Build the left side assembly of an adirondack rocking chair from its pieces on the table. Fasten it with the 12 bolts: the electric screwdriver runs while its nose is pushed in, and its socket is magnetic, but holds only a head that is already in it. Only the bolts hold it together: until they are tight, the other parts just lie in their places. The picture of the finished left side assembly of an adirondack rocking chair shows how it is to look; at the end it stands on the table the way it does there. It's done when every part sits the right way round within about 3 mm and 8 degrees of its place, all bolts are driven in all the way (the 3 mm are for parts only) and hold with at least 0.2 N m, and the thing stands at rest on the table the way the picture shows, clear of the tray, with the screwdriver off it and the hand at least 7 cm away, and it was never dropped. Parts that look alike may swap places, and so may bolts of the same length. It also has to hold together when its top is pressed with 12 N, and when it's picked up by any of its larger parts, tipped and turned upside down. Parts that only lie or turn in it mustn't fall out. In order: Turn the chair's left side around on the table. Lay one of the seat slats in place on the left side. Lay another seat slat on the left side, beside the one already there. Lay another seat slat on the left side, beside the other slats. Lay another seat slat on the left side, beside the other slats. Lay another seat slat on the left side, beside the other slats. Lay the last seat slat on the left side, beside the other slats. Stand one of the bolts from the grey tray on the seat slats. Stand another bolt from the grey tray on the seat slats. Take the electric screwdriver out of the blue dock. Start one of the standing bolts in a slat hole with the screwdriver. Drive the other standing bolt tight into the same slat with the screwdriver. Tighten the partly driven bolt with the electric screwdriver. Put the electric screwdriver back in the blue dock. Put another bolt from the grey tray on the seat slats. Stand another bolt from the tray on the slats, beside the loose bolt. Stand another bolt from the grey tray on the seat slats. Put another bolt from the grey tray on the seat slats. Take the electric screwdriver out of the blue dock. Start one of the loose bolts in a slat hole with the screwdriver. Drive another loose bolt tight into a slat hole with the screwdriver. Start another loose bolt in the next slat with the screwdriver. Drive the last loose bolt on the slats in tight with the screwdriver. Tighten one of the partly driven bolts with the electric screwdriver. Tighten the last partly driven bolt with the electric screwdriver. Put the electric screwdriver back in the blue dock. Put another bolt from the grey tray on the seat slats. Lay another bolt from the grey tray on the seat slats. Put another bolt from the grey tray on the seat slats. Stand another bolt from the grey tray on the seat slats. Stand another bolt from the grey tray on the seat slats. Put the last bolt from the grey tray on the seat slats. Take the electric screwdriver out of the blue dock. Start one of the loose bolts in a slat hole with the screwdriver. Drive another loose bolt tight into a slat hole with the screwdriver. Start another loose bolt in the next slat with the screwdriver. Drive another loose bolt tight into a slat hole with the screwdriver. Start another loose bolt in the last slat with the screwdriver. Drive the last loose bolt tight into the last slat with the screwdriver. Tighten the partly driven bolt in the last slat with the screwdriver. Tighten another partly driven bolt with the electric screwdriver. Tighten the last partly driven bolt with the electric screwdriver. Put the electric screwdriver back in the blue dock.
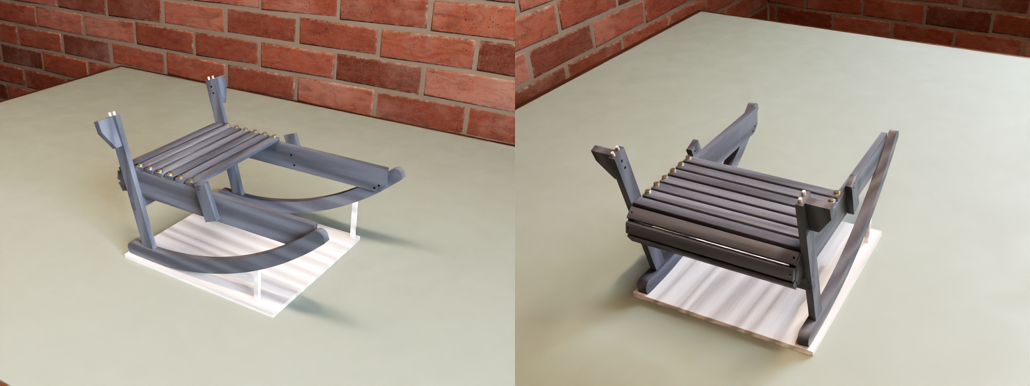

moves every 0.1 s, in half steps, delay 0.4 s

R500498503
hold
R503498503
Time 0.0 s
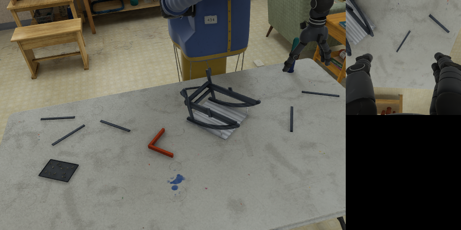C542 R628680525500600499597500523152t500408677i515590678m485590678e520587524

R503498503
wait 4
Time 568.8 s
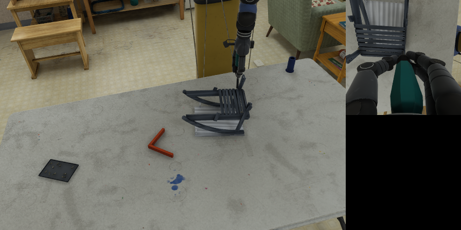C542 R562700549495600501503499600018t500477676i515515677m485518677e474570582

hold
R499500504
hold
R500502503
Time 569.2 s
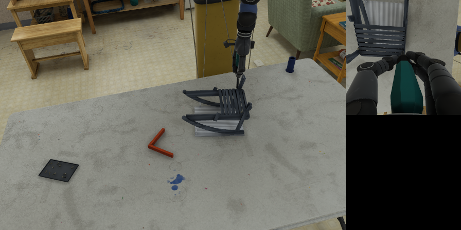C542 R562701549495600501503499600018t500476676i515515677m485518677e475570582

hold
hold
hold
hold
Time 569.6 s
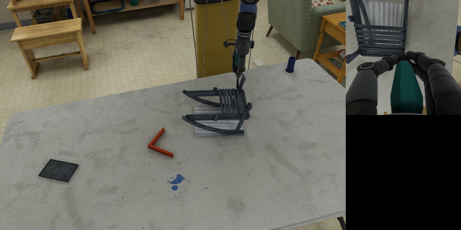C542 R562701549495600501503500600018t500476676i515515677m485518677e475570582

hold
hold
hold
hold
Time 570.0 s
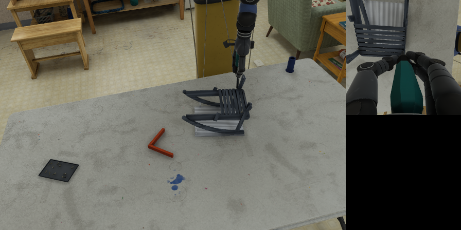C542 R562701549495600501503499600018t500477676i515515677m485518677e475570582

hold
hold
hold
hold
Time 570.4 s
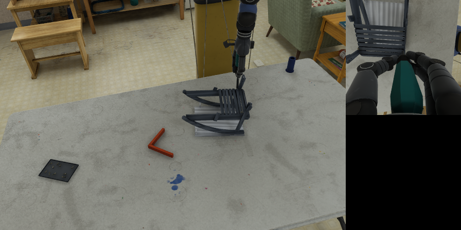C542 R562701549495600501503499600018t500477676i515515677m485518677e475570582

hold
hold
hold
hold
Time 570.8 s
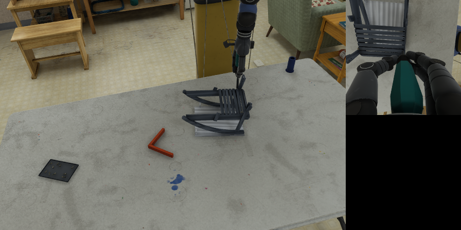C542 R562701549495600501503499600018t500477676i515515677m485518677e475570582

hold
hold
hold
hold
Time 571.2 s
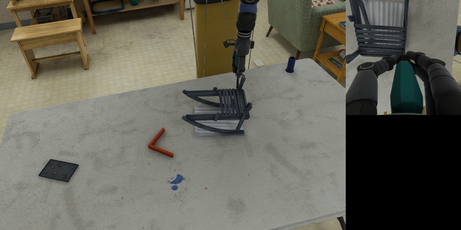C542 R562701549495600501503499600018t500476676i515515677m485518677e475570582

hold
hold
hold
hold
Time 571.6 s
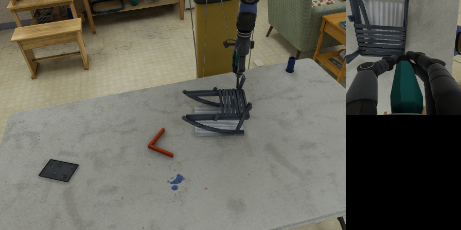C542 R562701549495600501503499600018t500476676i515515677m485518677e475570582

hold
hold
hold
hold
